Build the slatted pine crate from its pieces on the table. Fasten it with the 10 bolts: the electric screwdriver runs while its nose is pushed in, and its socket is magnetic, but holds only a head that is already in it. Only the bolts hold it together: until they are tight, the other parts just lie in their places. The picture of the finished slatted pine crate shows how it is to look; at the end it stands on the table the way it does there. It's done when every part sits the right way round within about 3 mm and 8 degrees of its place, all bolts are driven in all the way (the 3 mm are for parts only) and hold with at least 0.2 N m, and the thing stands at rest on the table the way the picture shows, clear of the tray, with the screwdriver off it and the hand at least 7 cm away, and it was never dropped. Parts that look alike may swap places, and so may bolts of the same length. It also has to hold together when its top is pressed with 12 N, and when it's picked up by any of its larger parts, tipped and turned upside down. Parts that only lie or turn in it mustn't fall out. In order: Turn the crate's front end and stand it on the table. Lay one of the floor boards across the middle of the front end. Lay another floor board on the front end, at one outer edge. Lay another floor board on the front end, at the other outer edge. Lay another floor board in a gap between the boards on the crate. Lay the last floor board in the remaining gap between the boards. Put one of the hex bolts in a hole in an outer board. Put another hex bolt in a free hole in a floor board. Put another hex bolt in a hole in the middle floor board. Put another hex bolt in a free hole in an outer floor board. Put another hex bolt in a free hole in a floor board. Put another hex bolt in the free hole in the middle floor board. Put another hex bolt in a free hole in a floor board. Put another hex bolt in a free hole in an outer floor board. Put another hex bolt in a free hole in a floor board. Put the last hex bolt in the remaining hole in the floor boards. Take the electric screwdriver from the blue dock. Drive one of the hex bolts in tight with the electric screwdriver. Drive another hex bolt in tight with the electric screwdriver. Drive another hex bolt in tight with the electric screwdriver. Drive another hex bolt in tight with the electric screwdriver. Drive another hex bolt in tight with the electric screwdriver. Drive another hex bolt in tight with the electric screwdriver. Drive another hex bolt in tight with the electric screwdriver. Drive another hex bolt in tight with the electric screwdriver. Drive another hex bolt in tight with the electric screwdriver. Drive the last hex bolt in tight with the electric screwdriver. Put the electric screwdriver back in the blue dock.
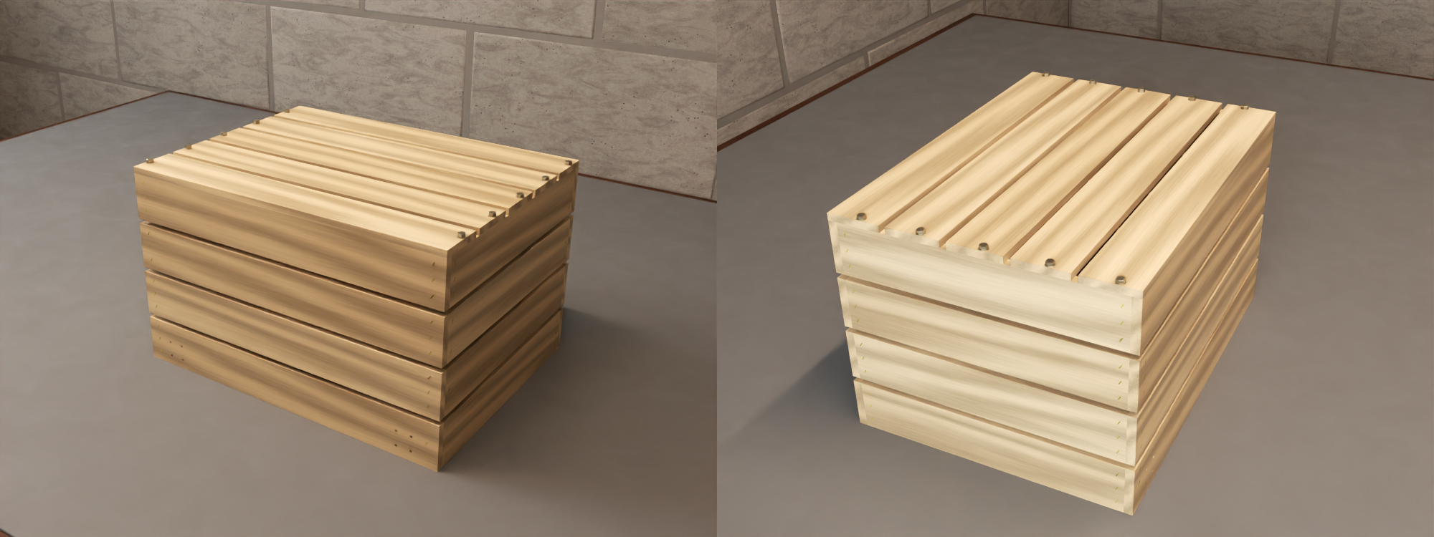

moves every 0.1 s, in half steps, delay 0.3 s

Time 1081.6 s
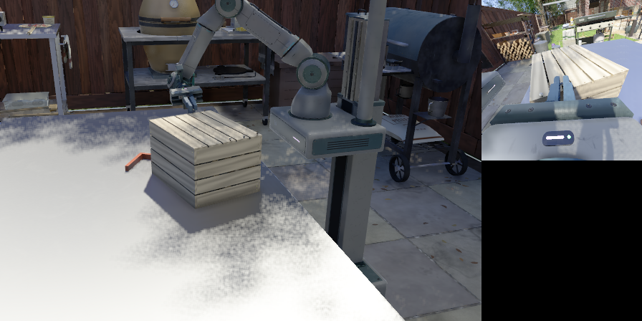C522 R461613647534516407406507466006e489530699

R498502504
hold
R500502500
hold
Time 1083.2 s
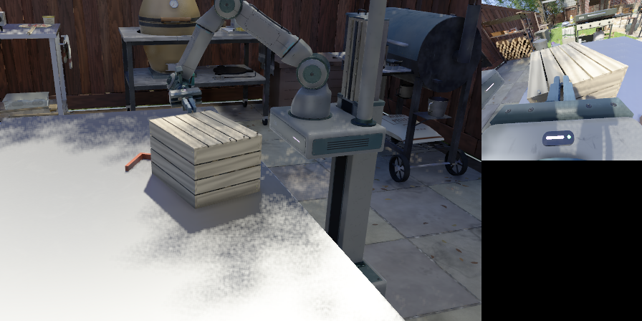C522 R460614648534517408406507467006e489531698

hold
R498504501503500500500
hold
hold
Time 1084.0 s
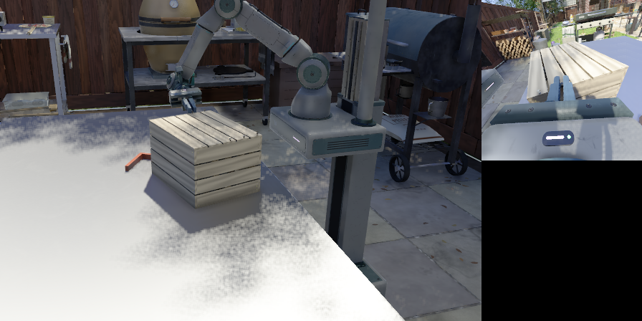C522 R460615647534518408406507466006e489531698

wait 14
R500500500500500500514
R500500500500500500509
hold
hold
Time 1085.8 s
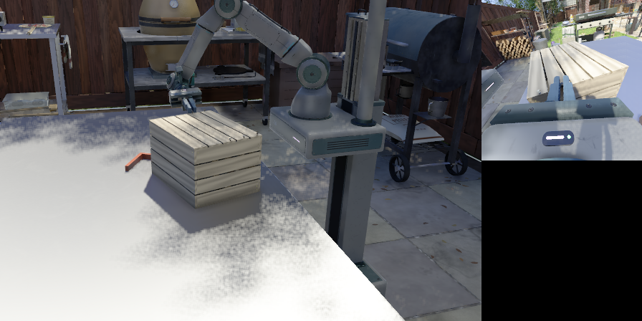C522 R460615647534518408406507466006e489531698

R498500501
R498492507
R495482514
R491468522
R487462530500502500503
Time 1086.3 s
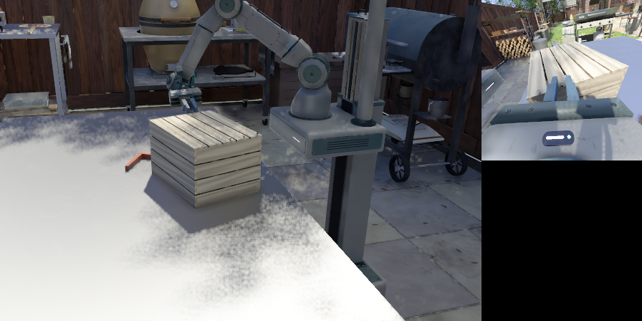C522 R460615647534518408406507466015e489531698

R489472526501504502500
R493488518503504500495
R494508522509500506500
R493526538517494512500
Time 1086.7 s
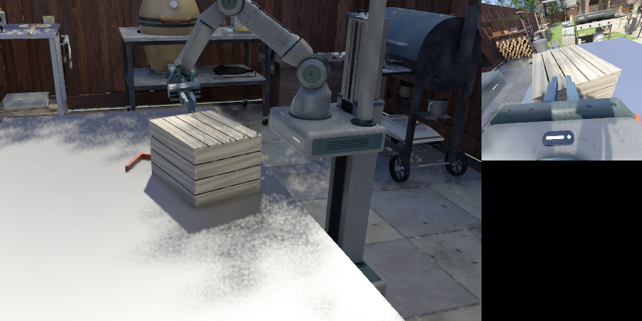C522 R458609652534518408406506467018e491528700

R494544558527484519500
R494558575537476525500
R492564589542474528500
R490566596542472528500
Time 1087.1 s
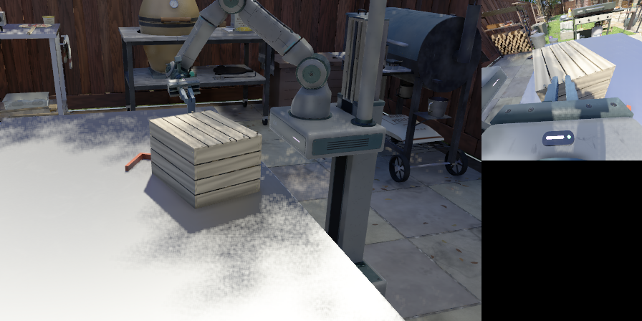C522 R457610658533526409406504467013e492526701

R487566598541470531500
R483566596541470531500
R484564595541470534500
R484562598539472535500
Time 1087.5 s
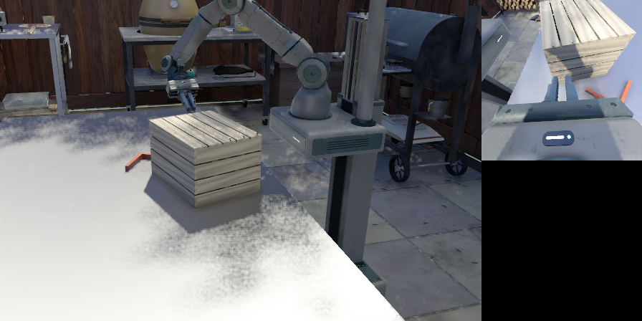C522 R456623676540557428413499451013e491527699

R482560599538472537500
R481560597538470539500
R482560595534470542500
R481556590530472543500
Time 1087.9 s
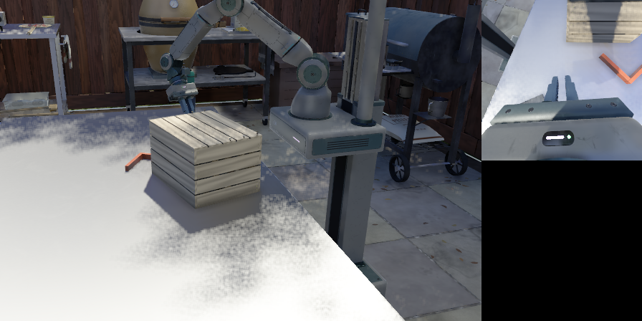C522 R453637697536583458426498433013e491527697

R483550581525474536500
R487544565520478530500
R493536543514486522500
R497528522508494511500
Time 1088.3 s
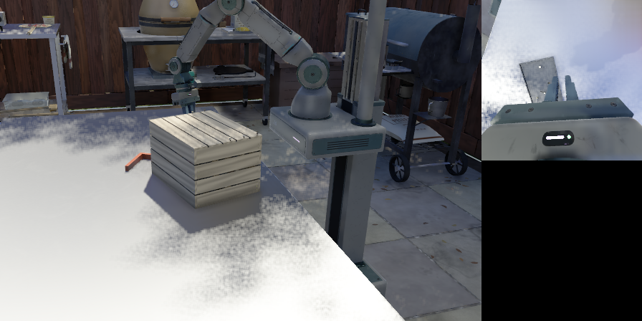C522 R449650718515598487443498418013e492526698

R499520508504498505500
R498516501
R502510499
hold
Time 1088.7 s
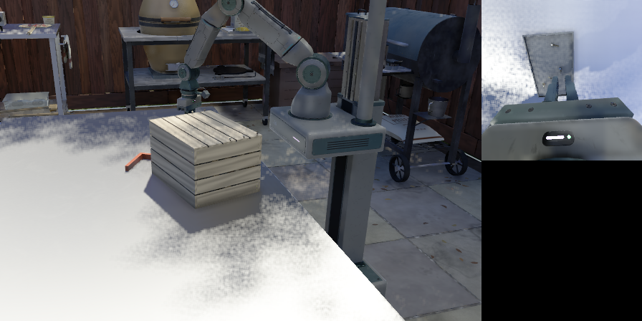C522 R448658728500600499452499412013e492528702

hold
R500500500
hold
hold
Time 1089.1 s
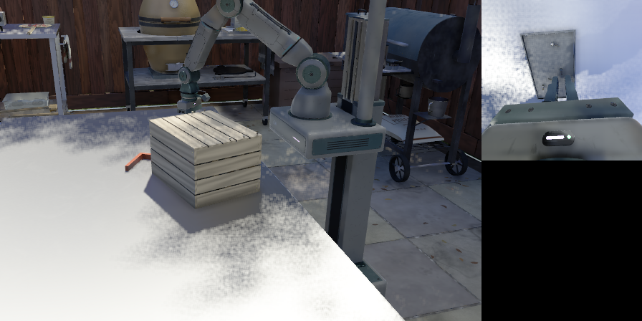C522 R447660728500600500453499412013e491529702

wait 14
R502500499
R508502497500496500500
R514506495501494502500
R521508491501492502500
R523510490500490500500
R517512492
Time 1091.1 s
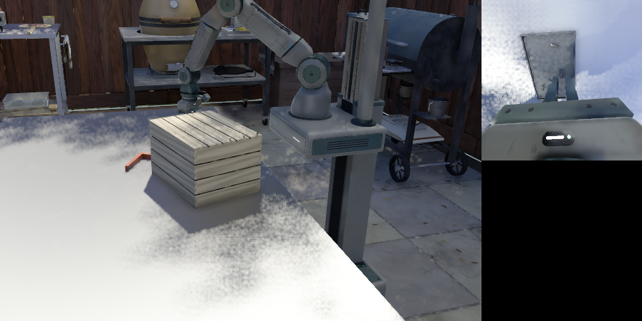C522 R448660728500600500454499411013e491529702

R509514496500498500500
R503512498
R500510500
hold
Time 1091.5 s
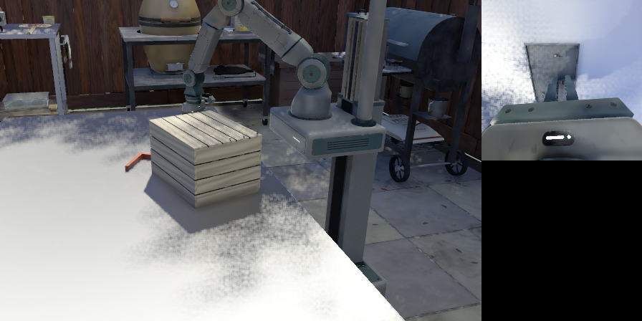C522 R452662726499600500459500409013e492528703

R500504500
hold
hold
hold
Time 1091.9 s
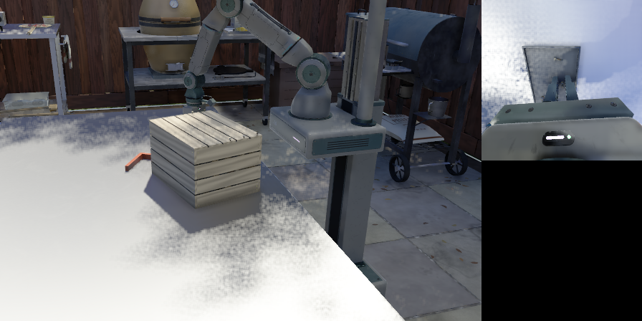C522 R452664726499600500459500409013e491529703

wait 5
R500502500500498500487
hold
R500502500500500500500
hold
hold
hold
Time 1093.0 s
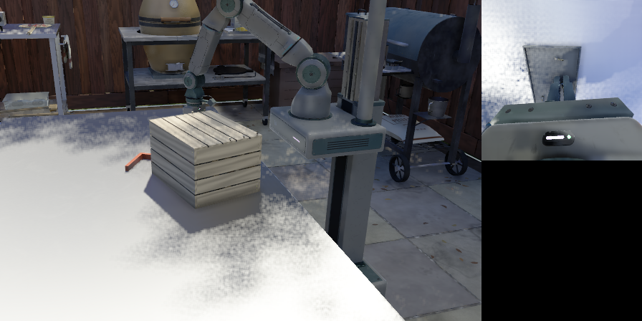C522 R453664726499600500459500409006e491529703

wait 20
R500498500
R500488500
R502472493498502497500
R504456479496504491500
R504448456490508480500
R508446431481514469500
R510444414477516463500
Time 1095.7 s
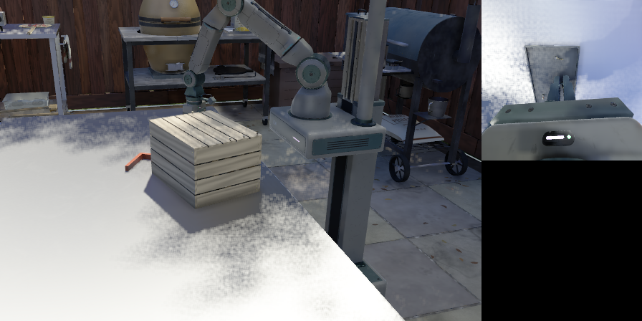C522 R453662725500600499459500409006e492527702

R512440410476516458500
R511438409474518457500
R510438404473518458500
R510436404471518459500
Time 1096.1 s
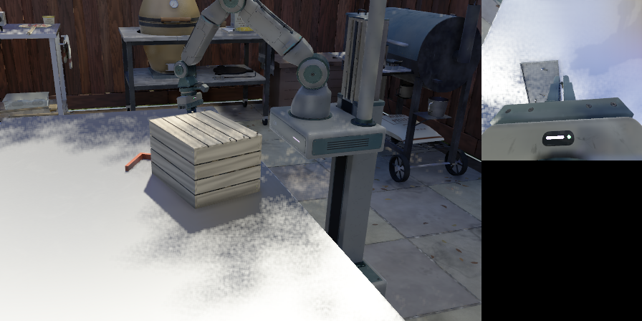C522 R454650712519597486451497413006e493524696

R510436404470518460500
R508436406468518461500
R507434407468518461500
R507434407467518463500
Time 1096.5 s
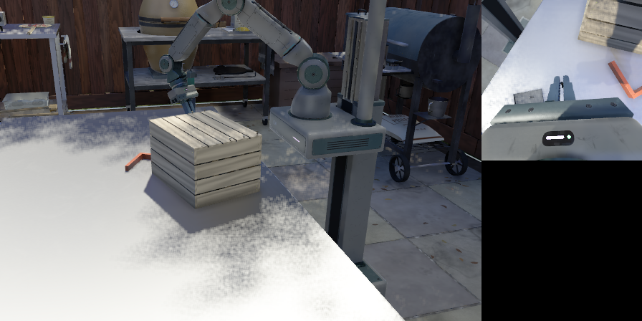C522 R456636692543583464439497421006e491526693

R506436405465518464500
R502436408463518465500
R499436413465518467500
R499448426470516470500
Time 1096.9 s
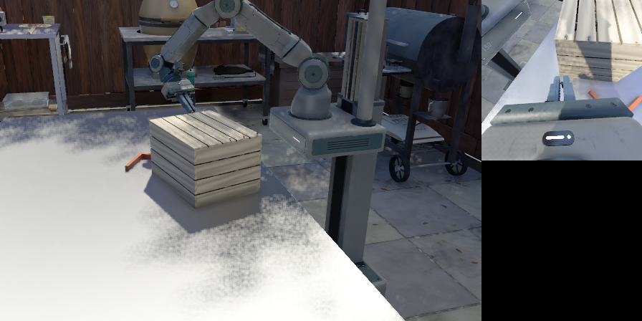C522 R457622671556558441429497430006e489530693

R501466442477512477500
R502488460483510485500
R501508479491506492500
R500518493
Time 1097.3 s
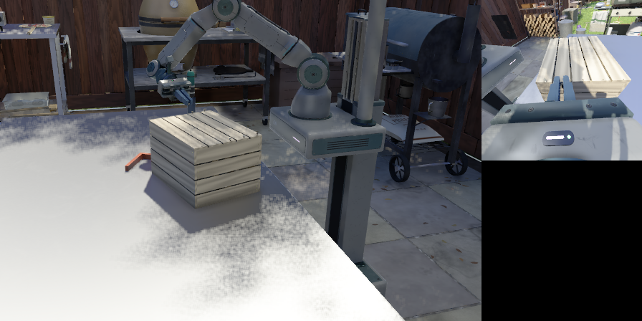C522 R457609653558527423421499439006e487533693

R498516497499500498500
R499512498
hold
R500504500
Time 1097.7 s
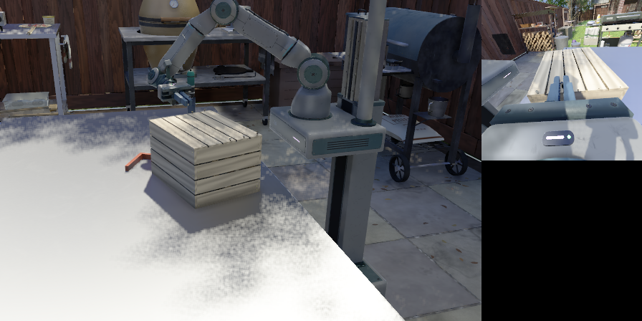C522 R457609647556517419418500443006e485536693

hold
hold
hold
hold
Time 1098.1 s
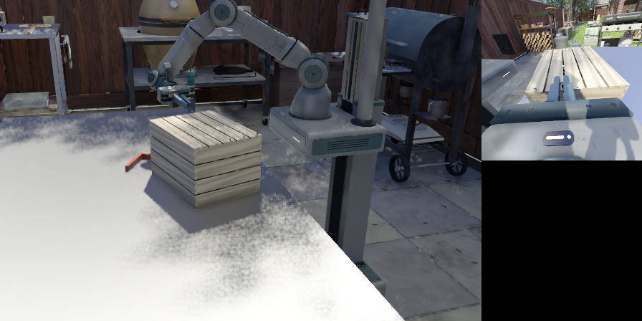C522 R456611647556516419418500443006e484537693

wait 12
R496500498
R490498490
R483498481
R478500474
R477502477
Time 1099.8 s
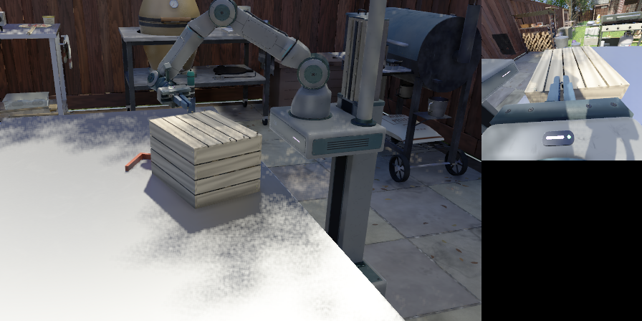C522 R456611647556517419418500443006e484537693

R482502483
R490504490
R496506495
hold
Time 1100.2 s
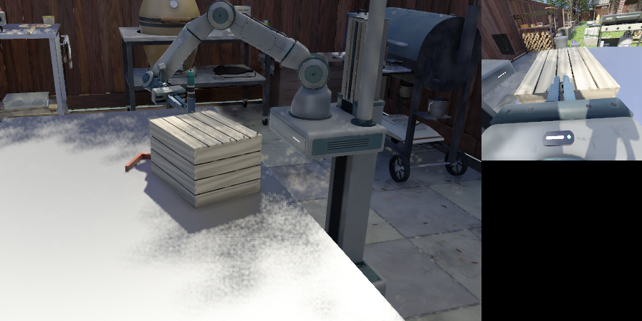C522 R452611643557516419418500442006e482540691

R500502500
hold
hold
hold
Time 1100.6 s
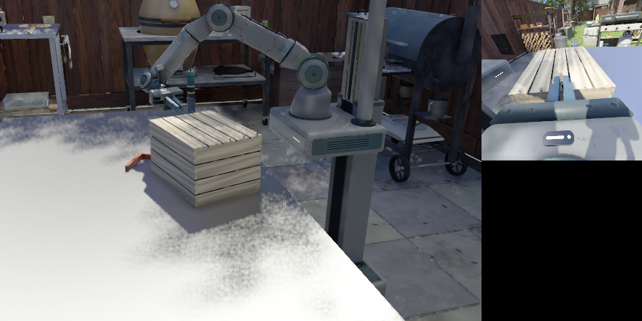C522 R450612641556516419418500443006e481541691

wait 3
R503504500
R504506499
R502508499
R500506500
R500506500
R500508500
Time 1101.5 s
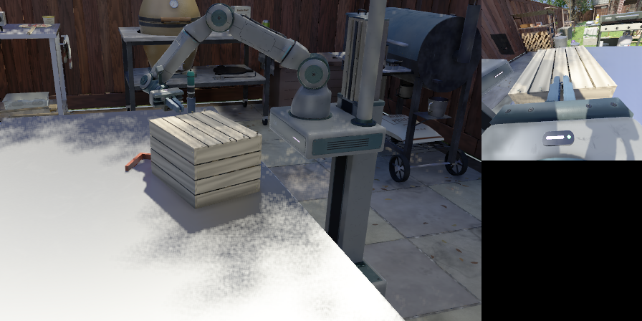C522 R451613641556516419418500443006e481542691

hold
R500506500
R500504500
hold
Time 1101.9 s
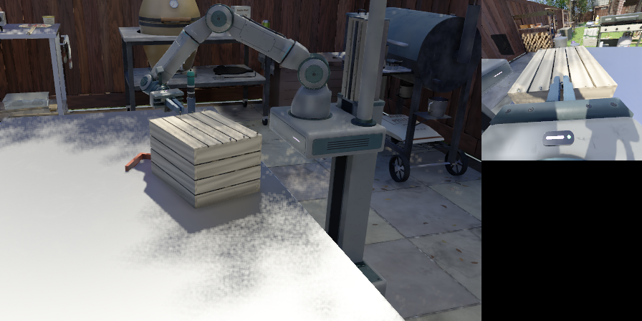C522 R451613641557516419418500443006e480543691

hold
hold
hold
hold
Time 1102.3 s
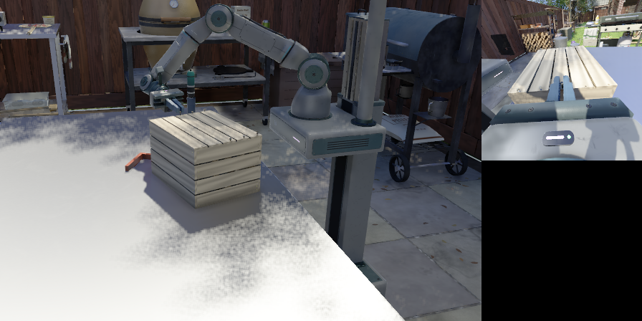C522 R451613641556516419418500443006e481542691

Re502500509
hold
hold
hold
hold
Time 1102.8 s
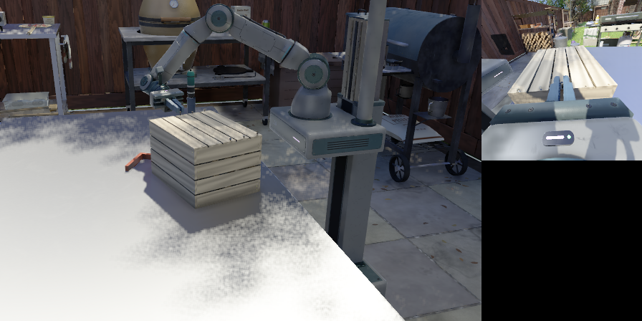C522 R451613641556516419418500443006e481542691

R502502499
R499502498
R498502501
hold
R500502500
R500502500
R500502500
